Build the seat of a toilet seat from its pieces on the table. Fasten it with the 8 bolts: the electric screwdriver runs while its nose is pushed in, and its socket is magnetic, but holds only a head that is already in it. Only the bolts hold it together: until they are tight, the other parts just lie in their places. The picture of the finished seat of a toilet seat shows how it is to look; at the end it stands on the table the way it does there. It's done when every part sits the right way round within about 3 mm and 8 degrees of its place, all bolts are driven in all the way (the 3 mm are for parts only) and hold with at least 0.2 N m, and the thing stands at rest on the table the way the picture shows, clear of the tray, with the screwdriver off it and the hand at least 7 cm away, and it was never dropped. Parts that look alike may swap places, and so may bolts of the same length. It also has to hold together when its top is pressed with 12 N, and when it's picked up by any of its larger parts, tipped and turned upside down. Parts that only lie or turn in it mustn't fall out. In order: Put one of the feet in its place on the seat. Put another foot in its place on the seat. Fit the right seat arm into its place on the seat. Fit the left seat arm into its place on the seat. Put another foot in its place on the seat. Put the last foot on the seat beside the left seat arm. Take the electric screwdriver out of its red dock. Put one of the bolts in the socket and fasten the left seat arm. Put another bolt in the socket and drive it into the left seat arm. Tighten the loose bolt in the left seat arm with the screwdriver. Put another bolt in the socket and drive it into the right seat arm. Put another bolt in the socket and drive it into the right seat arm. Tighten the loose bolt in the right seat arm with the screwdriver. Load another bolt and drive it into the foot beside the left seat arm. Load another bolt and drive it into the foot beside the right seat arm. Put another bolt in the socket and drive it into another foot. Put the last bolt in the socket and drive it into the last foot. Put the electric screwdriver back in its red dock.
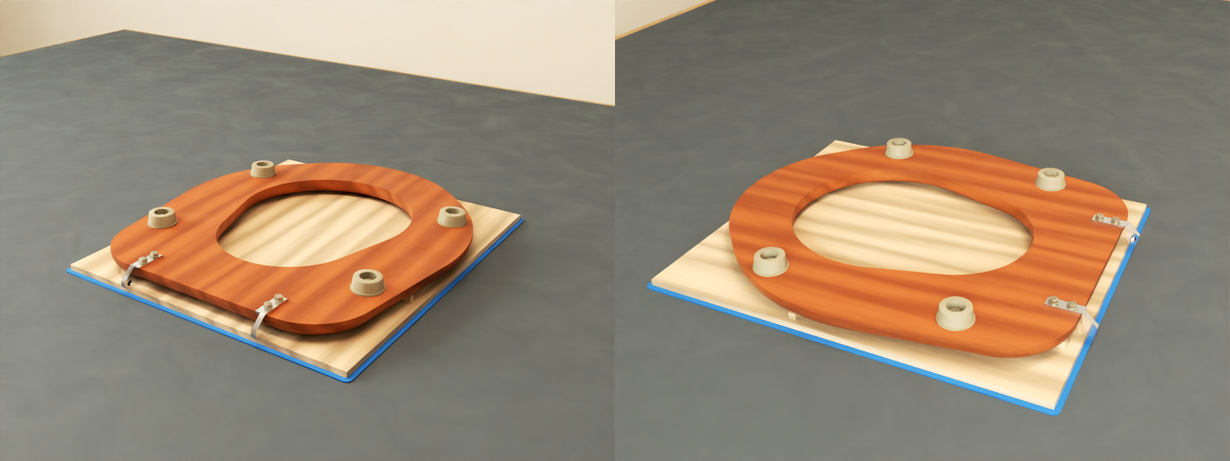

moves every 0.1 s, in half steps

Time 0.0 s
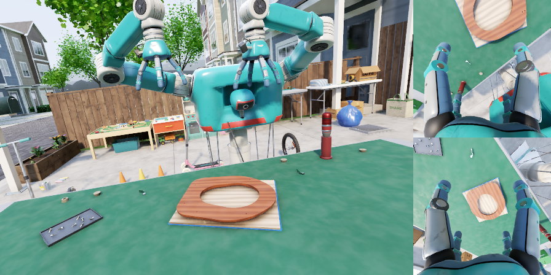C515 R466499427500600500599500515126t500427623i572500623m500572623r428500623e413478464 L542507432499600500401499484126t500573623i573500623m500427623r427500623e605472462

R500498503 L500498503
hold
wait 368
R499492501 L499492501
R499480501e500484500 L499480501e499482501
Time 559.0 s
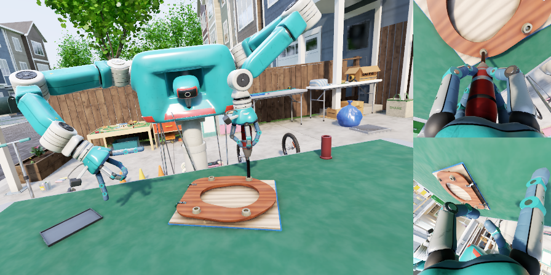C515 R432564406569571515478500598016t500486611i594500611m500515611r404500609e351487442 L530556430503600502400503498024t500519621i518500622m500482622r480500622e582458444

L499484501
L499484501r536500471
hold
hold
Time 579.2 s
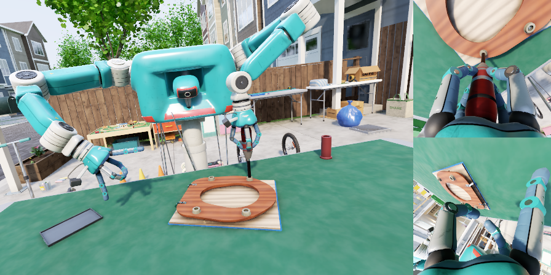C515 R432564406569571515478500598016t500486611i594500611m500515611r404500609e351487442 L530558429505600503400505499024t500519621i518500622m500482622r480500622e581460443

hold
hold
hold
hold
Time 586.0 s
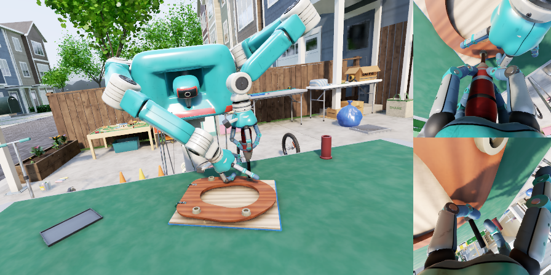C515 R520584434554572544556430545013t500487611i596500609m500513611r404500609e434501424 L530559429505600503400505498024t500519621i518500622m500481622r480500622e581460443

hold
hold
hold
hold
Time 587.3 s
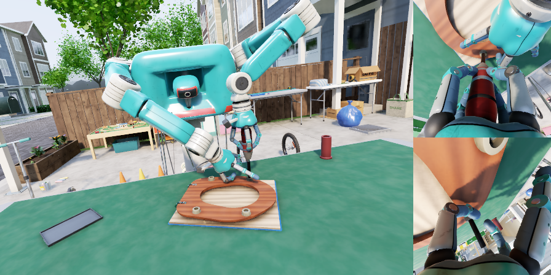C515 R520584434554572544556430545013t500487611i596500609m500513611r404500609e434501424 L530559429505600503400505499024t500519621i518500622m500481622r480500622e581460443

R500498500 L500502503
R500502500 L500498503
R501508501 L500494503
R500514503 L500492503
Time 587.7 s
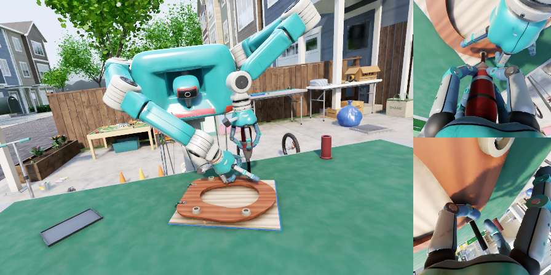C515 R520585434554572544556430545013t500487611i596500609m500513611r404500609e434502425 L530558429505600503400505499024t500519621i518500622m500481622r480500622e581460443

R500518503 L500492503
R499518504 L501490501
R500518506t500496503 L500486500
R502518507t500493505 L500482500
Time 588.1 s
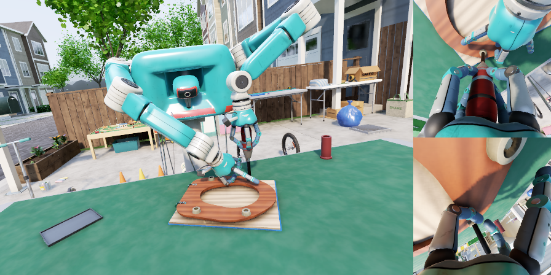C515 R519587434553573543557431546006t500494606i596500609m500513611r404500609e435503425 L530557430505600503400505499024t500519621i518500622m500481622r480500622e581460444

Rt500491506 L500478500
Rt500489507 L500476500i464500470
Rt500487508 L500476500
Rt500486509
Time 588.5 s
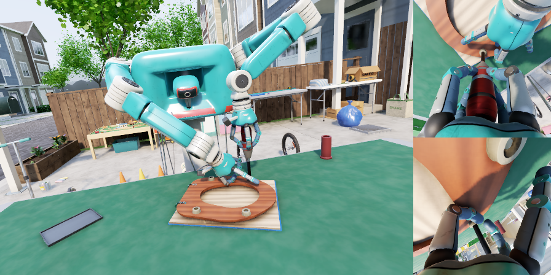C515 R519587434553573543557432546006t500494606i596500609m500513611r404500609e435503425 L530557430505600503400505499024t500518621i518500622m500481622r480500622e582459444

Rt500484509
Rt500483510
Rt500482510 L500474500500500500500
Rt500481510
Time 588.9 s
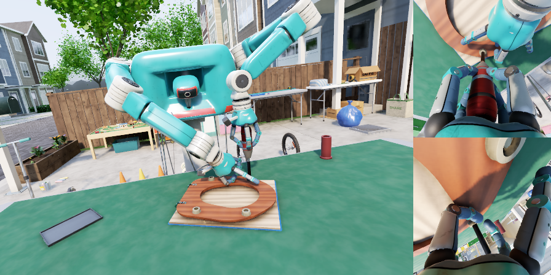C515 R520587434553573543557432546007t500493607i596500609m500513611r404500609e436503425 L530557430505600503400505499024t500518621i518500622m500481622r480500622e582459444

Rt500480510
Rt500478510
Rt500478511 L499476499
Rt500477511
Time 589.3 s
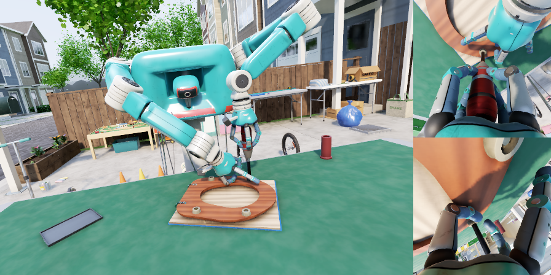C515 R520587434553573543557432546009t500491608i596500609m500513611r404500609e436503425 L530557430505600503400505499024t500518621i518500622m500481622r480500622e582459444

Rt500476511 L499478499
Rt500475511 L497478497
Rt500475511
Rt500475510
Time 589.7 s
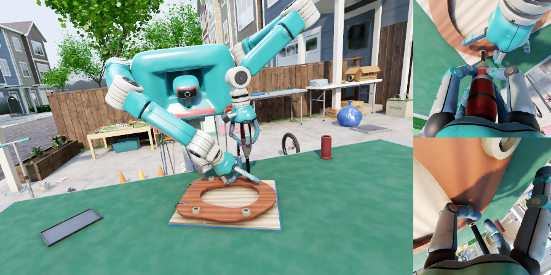C515 R520586434553573543557432546011t500489610i596500609m500513611r404500609e436503426 L529554429505600503400505499024t500518621i518500622m500481622r480500622e582458444

hold
hold
Rt500476509 L501498501
hold
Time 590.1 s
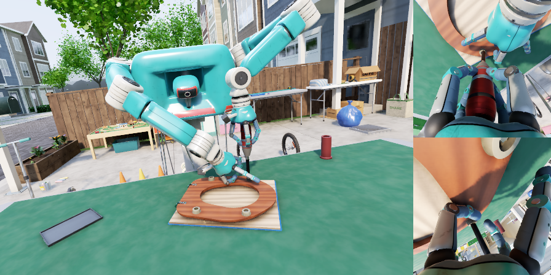C515 R520586434553573543557432546011t500489610i596500609m500513611r404500609e436502425 L529555430505600503400505499023t500518621i518500622m500481622r480500622e582458444

hold
R497516503 L500490497
R496510502 L501482499
R489494500t500478508 L501472499t500475484i463500470m500538469r537500470
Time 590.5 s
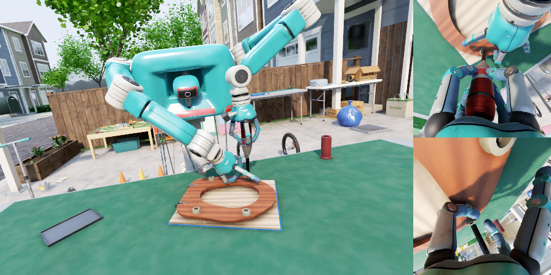C515 R520585434553573543556432546015t500485612i596500609m500513611r404500609e436502425 L530553430505600503400505499023t500517620i518500622m500481622r480500622e582457445

R482478499 L500464500e502474510
R474466498t500485504 L497464500
R472458498t500495501 L499474501
R477462498t500510497 L501484501
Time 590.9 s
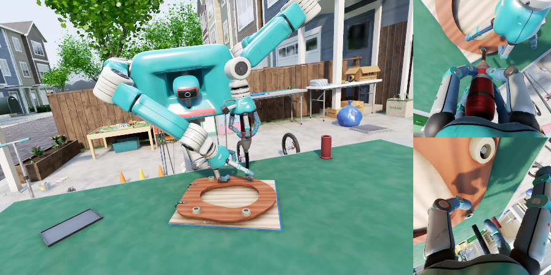C515 R515578433554572544556431546032t500468618i596500609m500513611r404500609e430496422 L529547429505600503400505499023t500517620i518500622m500481622r480500622e583453446

R486476500t500515495
R493488502t500516494
Rt500511496
R499496501
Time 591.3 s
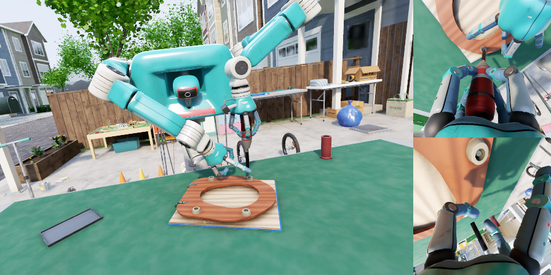C515 R514577433554572544556430545014t500485612i596500609m500513611r404500609e428493420 L530547429505600503400505499023t500517620i518500622m500481622r480500622e583453447

hold
hold
hold
hold
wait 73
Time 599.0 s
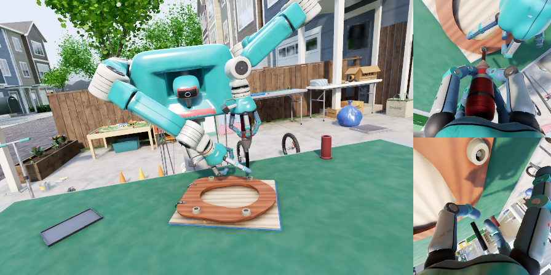C515 R514577433554572544556430545013t500487612i596500609m500513611r404500609e428494420 L530547429505600503400505499023t500517620i518500622m500481622r480500622e583453446

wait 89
Lt500475483
hold
hold
hold
hold
R500488500 L499490501
R500476500 L500482503
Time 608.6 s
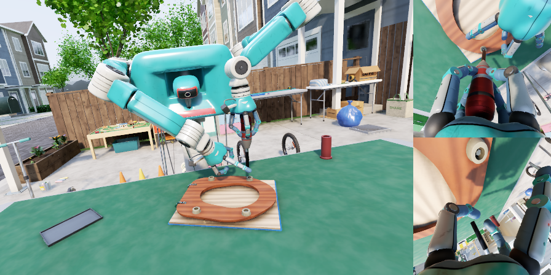C515 R514576433554572544556430545013t500487612i596500609m500513611r404500609e428493420 L529547429505600503400505499023t500517620i518500622m500481622r480500622e583453447

R499458501 L500468503
R499438504 L499454501
R500426503 L499448501
R501426501 L500448503
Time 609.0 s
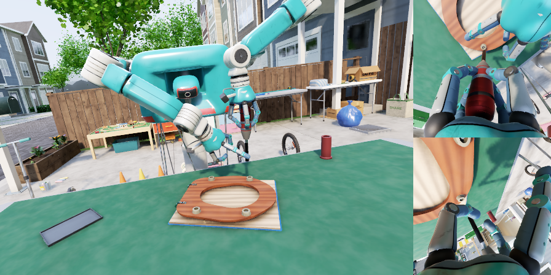C515 R514564433554572544556430545013t500487612i596500609m500513611r404500609e426483419 L530539429505600503400505499023t500517620i518500622m500481622r480500622e584448449

R501438501 L500454503
R501454501 L500468503
R500472500 L499480501
R500488503
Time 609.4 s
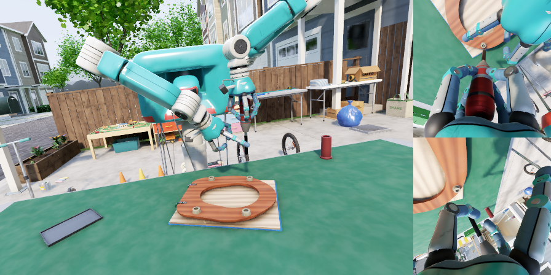C515 R514554433554572544556430545013t500487612i596500609m500513611r404500609e425475418 L530533429505600503400505499023t500517620i518500622m500481622r480500622e585445452

hold
hold
hold
L500494503 B498500503
R507496504500498500500 L507494507500498500500 B490500515
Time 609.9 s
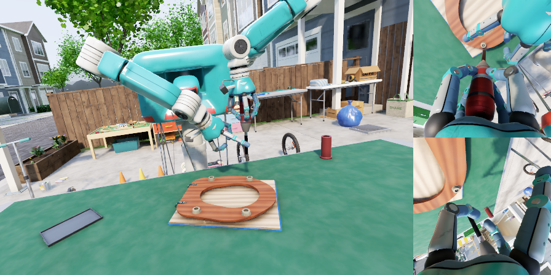C515 R514554434554572545555430546013t500487612i596500609m500513611r404500609e425475419 L530533430505600503400505498023t500517620i518500622m500481622r480500622e585445452

R519496512500494500500 L519494518500494500500 B480499533
R533494526499490501500 L534494534499488501500e526492525 B471500548
R538496527497488500500 L538494536497488500500 B466501555
R530498520499490499500 L531494526499492499500 B468502559
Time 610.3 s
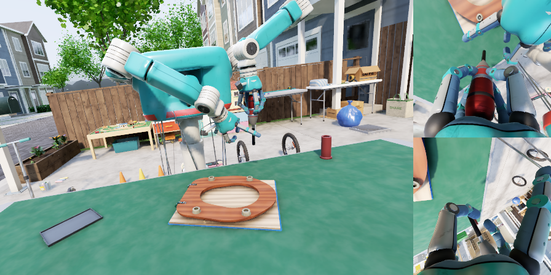C515 R525554453545572552547431555013t500487612i596500609m500513611r404500609e438477428 L541532452504600503402505481023t500517620i518500622m500481622r480500622e593444481

R519500509 L519496512500494500500 B474504555
R506498497 L507496498 B484505544
R490498488500504500500 L490498485503504500500
R477498481500508500500 L477496475501510499500
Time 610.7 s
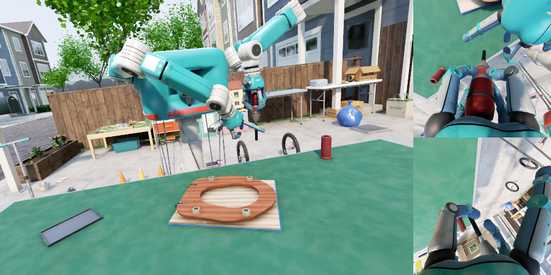C515 R530554466540572557541431559013t500487612i596500609m500513611r404500609e447477432 L546533467504600504404505471023t500517620i518500622m500481622r480500622e595444501

R474498475500512500500 L473496467500512500500
R475496482500510500500 L475494477500510500500
R483494495500506500500 L484492491500506500500
R491496497500504500500 L493494496500504500500
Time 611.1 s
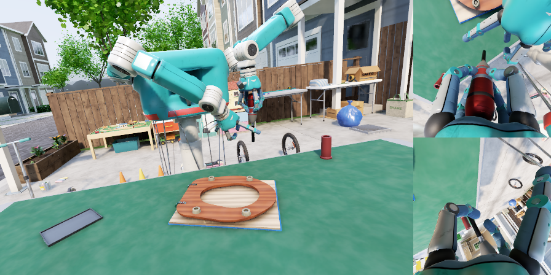C515 R526554463543572555544430557013t500487612i596500609m500513611r404500609e442475429 L542532463504600504403505476023t500517620i518500622m500481622r480500622e592445497

R496498496 L496496496
hold
R499496501500500500500 L499494501
hold
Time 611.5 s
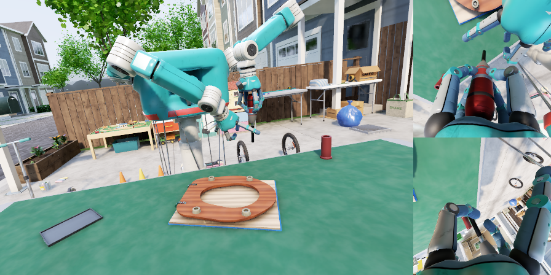C515 R526554462543572554545430556013t500487612i596500609m500513611r404500609e442475429 L542532462504600504403505477023t500517620i518500622m500481622r480500622e591445496

R499498501 B500500500
hold
L502494504500498500500
L514494505500494500500
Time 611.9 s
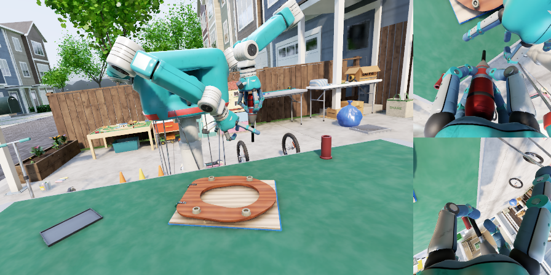C515 R526554462543572554545430556013t500487612i596500609m500513611r404500609e442475429 L542532462504600504403505476023t500517620i518500622m500481622r480500622e591445497

L530494506500488500500
L550492511500480500500
L568490515500472500500
L588488517497466500500
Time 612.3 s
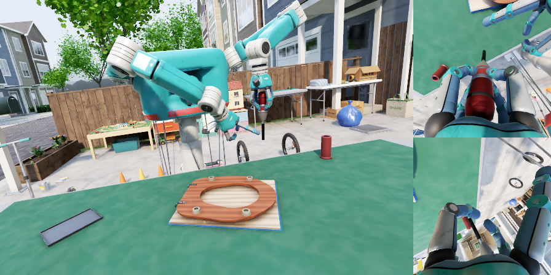C515 R526554462543572555545430556013t500487612i596500609m500513611r404500609e442475429 L555532464503600505409505459023t500517620i518500622m500481622r480500622e598445504

L598486518497462500500e543500576
L600488519500460500500
L600490517500460500500
L601494518500460500500
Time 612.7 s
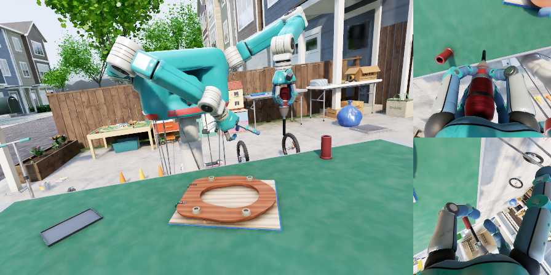C515 R526554462543572554545430556013t500487612i596500609m500513611r404500609e442475429 L578530468501600505425504434023t500517620i518500622m500481622r480500622e607447521

L601496521501460499500
L600498517501462499500e513508548
L601500512499462499500
L599500514499462499500
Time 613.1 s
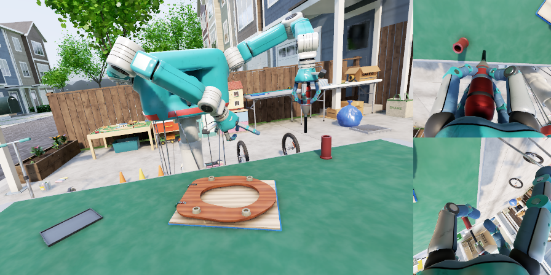C515 R526555462543572555545430556013t500487612i596500609m500513611r404500609e442475429 L597531470500600505445504417023t500517620i518500622m500481622r480500622e611450532

L595502515501462499500
L585508514501468499500
L572514510501476499500
L553514508500484500500
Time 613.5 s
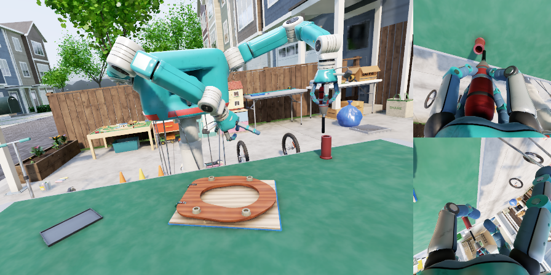C515 R526554462543572554545430556013t500487612i596500609m500513611r404500609e442475429 L618535473499600506468506405023t500517620i518500622m500481622r480500622e612453536

L530512506500490500500
L514506502
L504500501e500496494
L500496500499500499500
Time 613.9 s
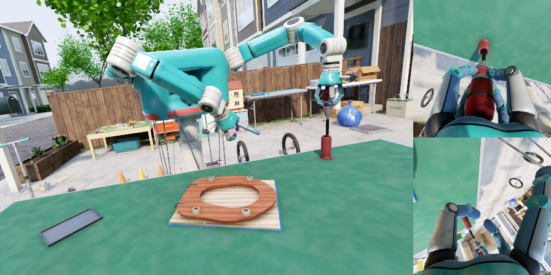C515 R526554462543572555545430556013t500487612i596500609m500513611r404500609e442475429 L621537474498600506471506404023t500517620i518500622m500481622r480500622e613454535

hold
hold
hold
hold
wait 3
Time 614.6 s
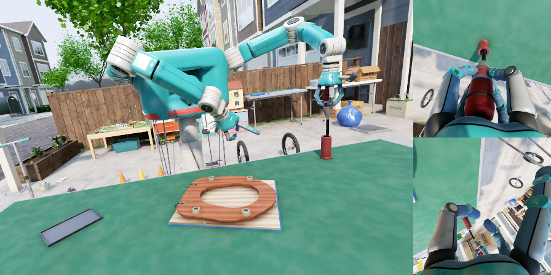C515 R526554462543572554545430556013t500487612i596500609m500513611r404500609e442475429 L621537473499600506471505404023t500517620i518500622m500481622r480500622e613454535

hold
hold
L500496503
L499500501503500500500
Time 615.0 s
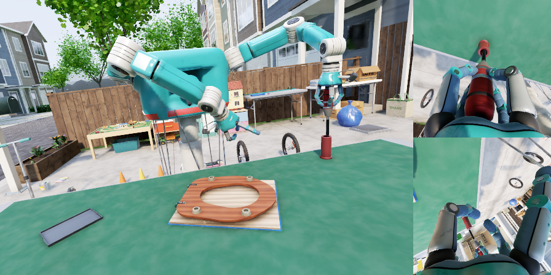C515 R526554462543572554545430556013t500487612i596500609m500513611r404500609e442475429 L621537473499600506471505404023t500517620i518500622m500481622r480500622e613454535

L497510503504500498500
L496522502506500497500
L496534504504500498500
L499544504503500500500
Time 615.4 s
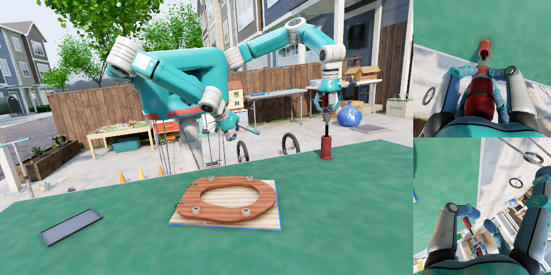C515 R526554462543572554545430556013t500487612i596500609m500513611r404500609e442475429 L621543474500600509471509405023t500517620i518500622m500481622r480500622e613456532

L499548504
L499544501
L497536500
L499528499
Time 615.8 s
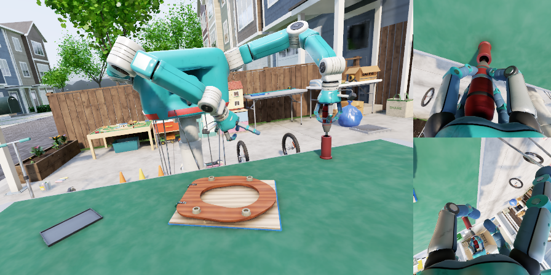C515 R526554462543572554545430556013t500487612i596500609m500513611r404500609e442475429 L621555474500599510471510405023t500517620i518500622m500481622r480500622e613460528

L500522500
L499514501
L497506503e497500492
L499502501
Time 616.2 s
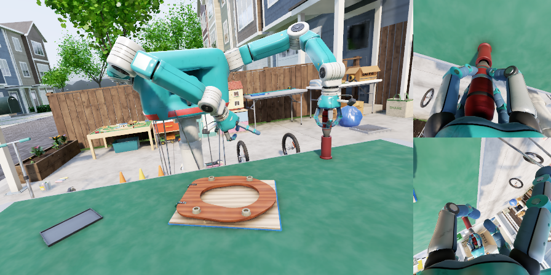C515 R526555462543572554545430556013t500487612i596500609m500513611r404500609e442475429 L621559474500599510471510405023t500517620i518500622m500481622r480500622e613462525

L499498501
hold
hold
hold
